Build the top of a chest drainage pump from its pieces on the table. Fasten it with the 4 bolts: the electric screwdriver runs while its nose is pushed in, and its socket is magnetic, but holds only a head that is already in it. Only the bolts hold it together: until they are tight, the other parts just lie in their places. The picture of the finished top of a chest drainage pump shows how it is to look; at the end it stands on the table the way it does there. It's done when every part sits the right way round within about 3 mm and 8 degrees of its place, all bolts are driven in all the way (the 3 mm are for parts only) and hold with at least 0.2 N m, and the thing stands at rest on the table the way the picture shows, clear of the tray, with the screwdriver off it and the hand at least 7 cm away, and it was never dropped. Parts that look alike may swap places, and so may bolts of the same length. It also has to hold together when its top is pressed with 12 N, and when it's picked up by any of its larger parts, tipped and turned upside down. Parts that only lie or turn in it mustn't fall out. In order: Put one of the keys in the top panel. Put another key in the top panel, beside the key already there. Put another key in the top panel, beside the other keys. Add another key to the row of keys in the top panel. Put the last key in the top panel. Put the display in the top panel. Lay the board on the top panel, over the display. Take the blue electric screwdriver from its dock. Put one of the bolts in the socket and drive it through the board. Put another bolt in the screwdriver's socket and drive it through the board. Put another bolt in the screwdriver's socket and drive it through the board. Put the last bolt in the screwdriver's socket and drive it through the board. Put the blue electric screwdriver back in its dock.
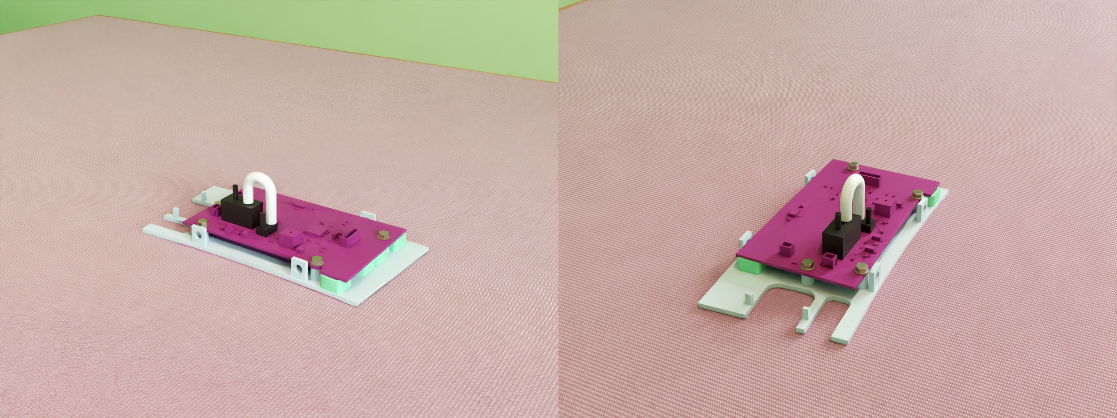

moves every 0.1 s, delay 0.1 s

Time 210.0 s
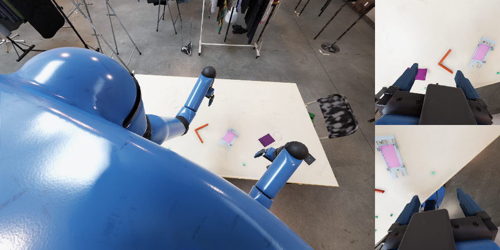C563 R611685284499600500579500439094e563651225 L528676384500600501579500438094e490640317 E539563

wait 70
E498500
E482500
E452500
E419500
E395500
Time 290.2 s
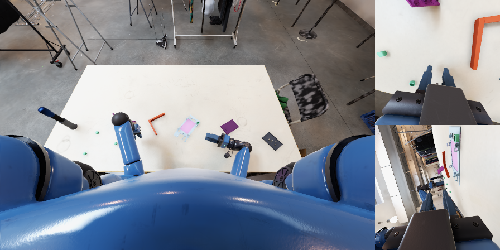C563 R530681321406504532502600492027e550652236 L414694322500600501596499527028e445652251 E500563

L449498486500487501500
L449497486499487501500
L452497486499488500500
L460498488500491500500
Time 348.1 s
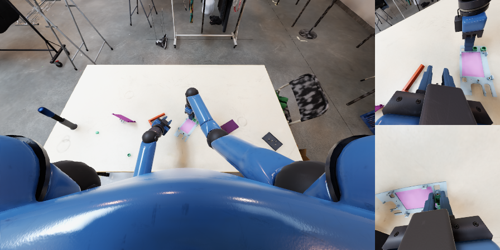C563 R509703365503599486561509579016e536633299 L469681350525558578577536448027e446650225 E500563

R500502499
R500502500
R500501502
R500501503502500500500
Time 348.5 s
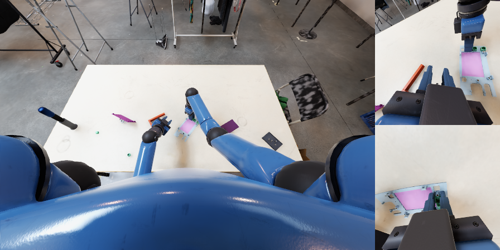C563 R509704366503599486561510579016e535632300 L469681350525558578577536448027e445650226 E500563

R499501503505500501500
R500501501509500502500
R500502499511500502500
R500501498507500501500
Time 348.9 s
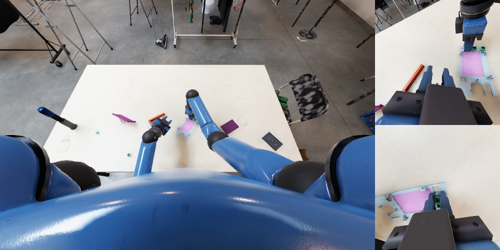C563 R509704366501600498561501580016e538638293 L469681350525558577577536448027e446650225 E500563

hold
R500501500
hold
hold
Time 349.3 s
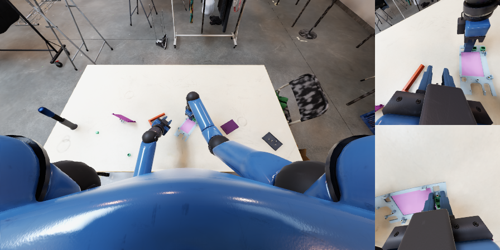C563 R509704366500600499561500580016e538638292 L469681350525558578577536448027e446650226 E500563

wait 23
R500501500500500500515
R500501500500500500505
hold
hold
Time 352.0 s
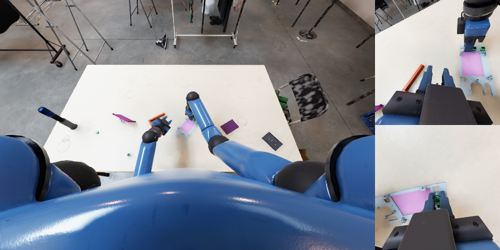C563 R509704366500600499561500580023e538638292 L469681350525558578577536448027e446650226 E500563

R500495500
R499486500
R499481500
R500480499
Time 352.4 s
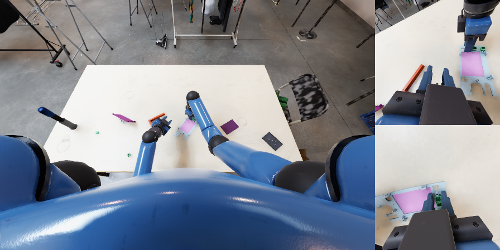C563 R508700366500600499561500580021e538639292 L469681350525558578577536448027e445650225 E500563

R500485499
R500493500
hold
hold
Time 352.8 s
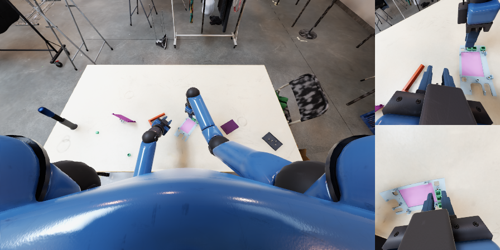C563 R508695366500600499561500580021e538639292 L469681350525558578577536448027e445650226 E500563

hold
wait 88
L498499500
L491498499499498501500
L481497498496496501500
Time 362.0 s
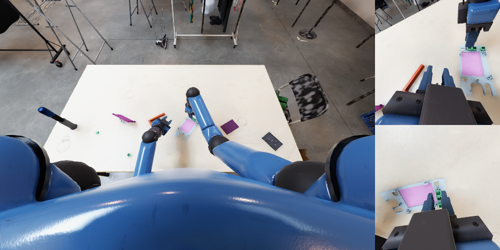C563 R508696366500600499561500580021e538639292 L467681350524559577578536448027e446650225 E500563

L469496497494494502500
L459494497492492502500
L452494497490491502500
L447495497489490503500
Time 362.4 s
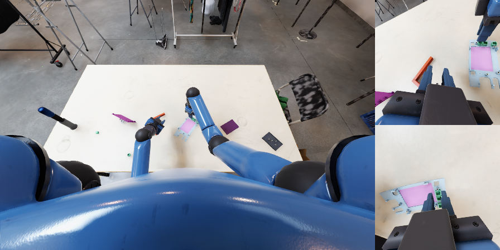C563 R508695366500600499561500580021e538639292 L453679349516566573582533452027e449651228 E500563

L446498496489489503500
L446499495489489502500
L446500495489489501500
L446502496489489501500
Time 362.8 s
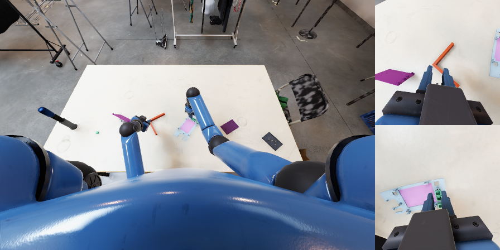C563 R508696366500600499561500580021e538639292 L429678346503578563588528461027e451652238 E500563

L445503496488489500500
L446504495488489500500
L447505494489489500500
L448506494489488499500
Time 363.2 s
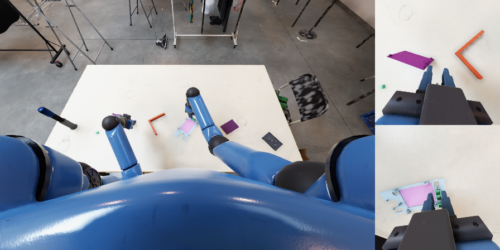C563 R509696366500600499561500580021e538639291 L406680344495587548594521472027e445652251 E500563

L448506494488488498500
L448507494488489498500
L448508494489489498500
L449508494490489497500
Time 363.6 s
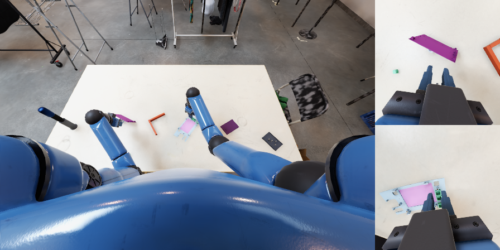C563 R509696366500600499561500580021e538639291 L380683341491595529598513487027e433649264 E500563

L450509494490488496500
L451511494490488496500
L452512493490489496500
L454512494490489496500
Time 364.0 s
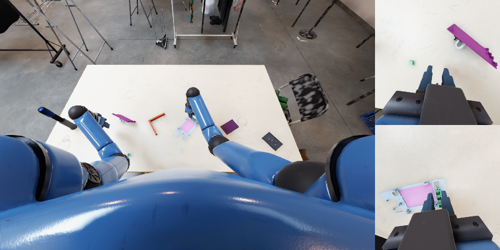C563 R509695366500600499561500580021e538639291 L361688338494599515600506501027e417642276 E500563

L457512494491490496500
L464511495494492497500
L476508496496494498500
L487504498497496499500
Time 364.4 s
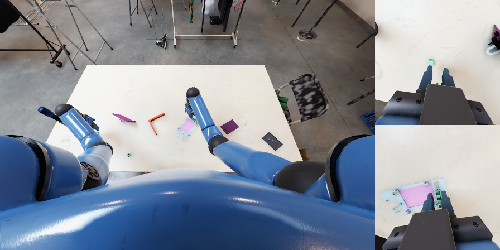C563 R509696366500600499561500580021e538639291 L343693336499600503599500515027e403631283 E500563

L495501500
hold
hold
hold
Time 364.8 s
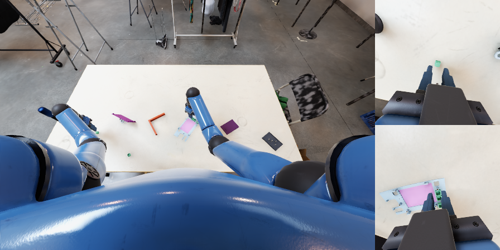C563 R508696366500600499561500580021e538639292 L341694336500600501599500517027e402630284 E500563

hold
hold
hold
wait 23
L500505500500502500500
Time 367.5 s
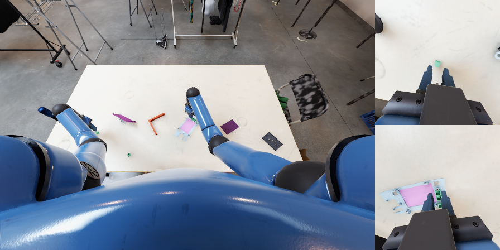C563 R509696366500600499561500580021e538639292 L341694336500600501599500517027e402630284 E500563

L500512500500504500500
L500517500500504500500
L501519499500504500500
L501517499
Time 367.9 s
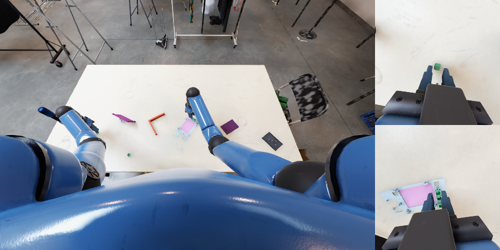C563 R509696366500600499561500580021e538639291 L341701336500600501599500511027e401629285 E500563

L500512500
L500506500
hold
hold
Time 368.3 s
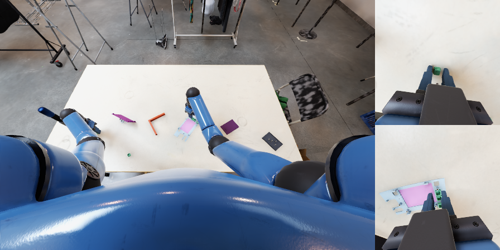C563 R509696366500600499561500580021e538639292 L341705335500600501599500510027e401628286 E500563

L500499500500500500473
hold
hold
hold
hold
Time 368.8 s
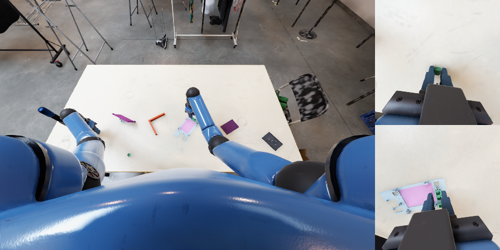C563 R509696366500600499561500580021e538639291 L341705336500600501599500510016e401628286 E500563

hold
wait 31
L500497500
L500494500
L502488500501500499500
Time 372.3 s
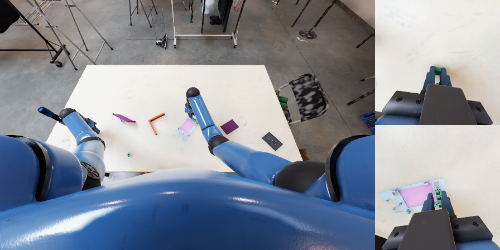C563 R509696366500600499561500580021e538639291 L341703336500600501599500510015e401629285 E500563

L506483500502500498500
L516480501504500495500
L529478502507499490500
L541479503509498486500
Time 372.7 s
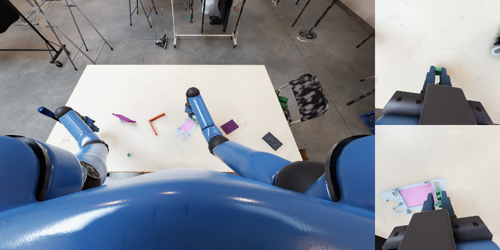C563 R509696366500600499561500580021e538639291 L348695336508599508599492511015e405633281 E500563

L548480504510498484500
L552481504510498482500
L553482504510498480500
R498498499499501502500 L554483505510498479500
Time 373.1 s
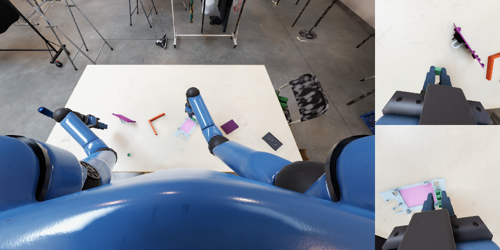C563 R508695366500600499561501579021e538639292 L373685339535590525592462511015e413640275 E500563

R495496497496503505507 L554484505509497479500
R491492494492506510500 L555485504508497479500
R485488490488508516500 L555484503507498478500
R481484488485511520500 L555485503506498477500
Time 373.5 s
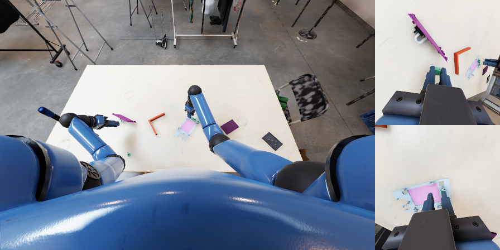C563 R503691362481597486566524571028e539637294 L397678341559572537575434508015e421645269 E500563

R479480487482512521500 L554487504505498477500
R478479486481512522500 L554489504505498477500
R477478485480512523500 L554490503504498476500
R478478486479512522500 L553491502503499476500
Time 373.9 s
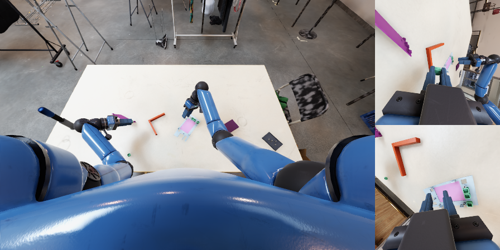C563 R494683357451581468564559549028e543636297 L418674342576549542551414506015e430649263 E500563

R479478487479511522500 L551492502502499476500
R479477488479510522500 L551494502501499476500
R479476489479510522500 L553495501501499476500
R480478490480509520500 L553495500500499475500
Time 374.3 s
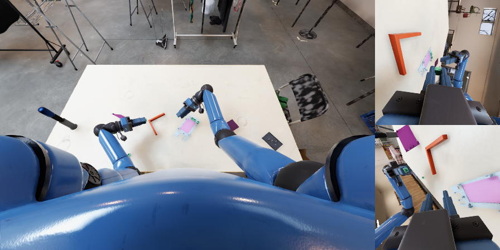C563 R485673352423547458545588516028e546636298 L442671343588518544518402504015e439652256 E500563

R480482489483507517500 L551495501499500475500
R481488489488505513500 L548496501499500477500
R482496490494503507500 L543498500499500479500
R485501493497501503500 L534500500499500483500
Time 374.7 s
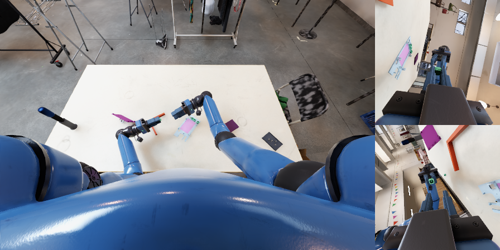C563 R477668347413524457528596495028e545638295 L463669344589487544484401504015e445652251 E500563

R490501495 L522501500499500488500
R494501498 L512501500499500493500
hold
hold
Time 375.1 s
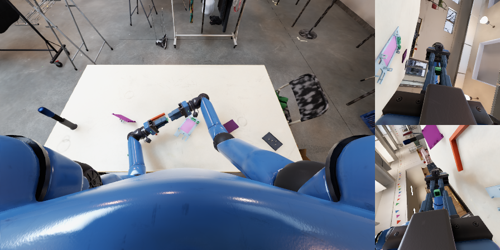C563 R474668346413522457527596494028e544638295 L469670343587477544472404505015e446652250 E500563

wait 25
R500500499
R498500498
R496501497
R493502496
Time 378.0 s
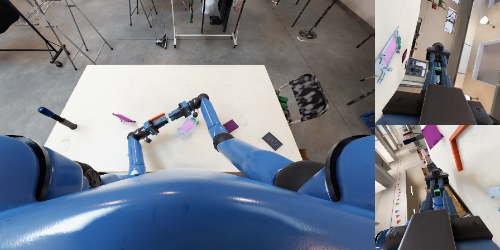C563 R473668346413522457527596494028e543638295 L469670344587477544472404505015e446652251 E500563

R492502496500499501500
R493501497
R496500498
R498500499
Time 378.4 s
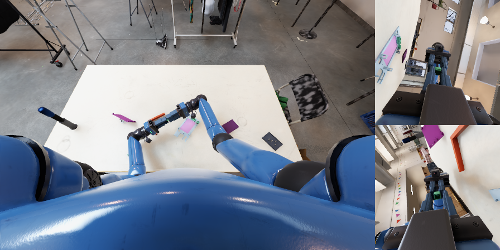C563 R470669344413522456527596494028e542638294 L469670344587477544472404505015e446652251 E500563

hold
R500500500
R500500500500500500472
hold
hold
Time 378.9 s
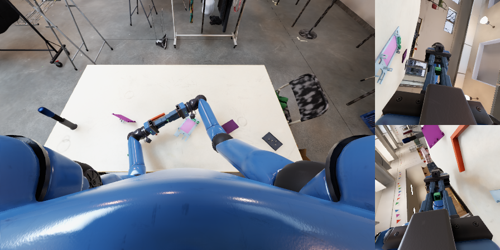C563 R470669344413522456527596494028e542638295 L469670344587477544472404505015e446652251 E500563

hold
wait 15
L500500500500500500514
L500500500500500500512
hold
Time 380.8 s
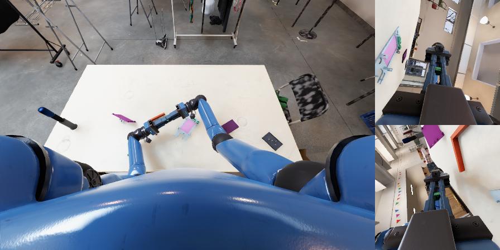C563 R470669344413522456527596494016e542638295 L469670344587477544472404505015e446652251 E500563

hold
hold
hold
hold
L498500499
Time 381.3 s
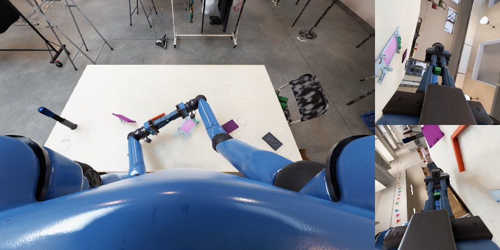C563 R470669344413522456527596494016e542638295 L469670344587478544472404505027e446652251 E500563

L495500497
R503500501501500499500 L490502495
R506500503502500498500 L484503493
R511504506505498495500 L485503493
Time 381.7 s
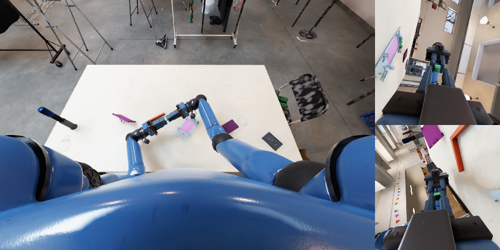C563 R471669345413524457528596496016e543638295 L465671341587478544472404506027e445652251 E500563

R516509510510496490500 L490502495
R520514513515494485500 L495501498
R522519514519492481500
R523521516521491480500
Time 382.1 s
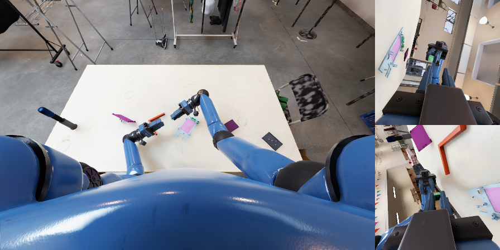C563 R479676350425550457547586519016e543636298 L462671340587477544472404506027e445652251 E500563

R523521517521490479500
R523521517521490478500
R523521518521489478500
R524520518520488478500
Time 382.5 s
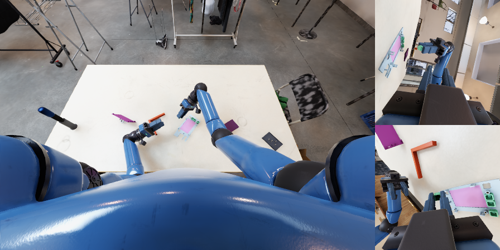C563 R490685358452582469564557552016e540634299 L462671340587477544472404506027e445652251 E500563

R524519517519488478500
R524518517518489478500
R523518517517489479500
R519517514514490482500
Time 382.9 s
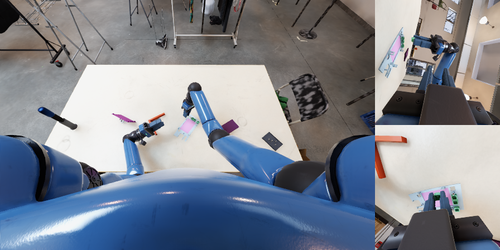C563 R501693366486598489565518574016e537635297 L462671340587477544472404506027e445652251 E500563

R514516509511493486500
R508513505507496492500
R503509501503498497500
R501505500
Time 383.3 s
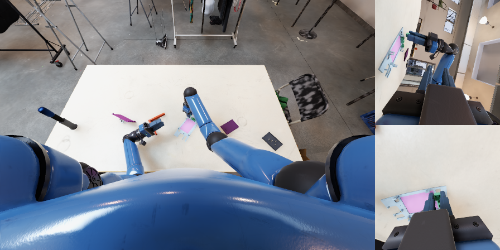C563 R505699369500600500560500580016e535636295 L462671340587477544472404506027e445652251 E500563

hold
hold
R500500500
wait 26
R500501500500500503500
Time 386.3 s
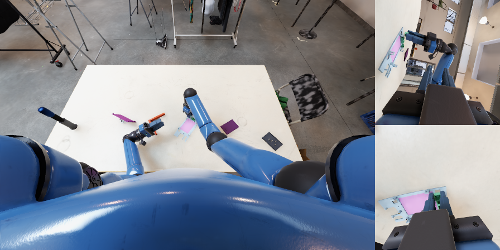C563 R505700368500600500560500580016e535636295 L462671340587477544472404506027e445652251 E500563

R500503500499500508500
R500505500499500510500
R500507500499500508500
R500506500499500505500
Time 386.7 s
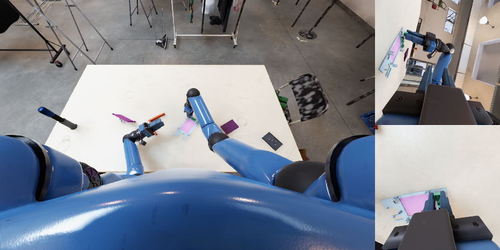C563 R505702369489599498560508580016e539637295 L462671340587477544472404506027e445652251 E500563

R500504500
R501502500
R502501499
R503501500501500499500
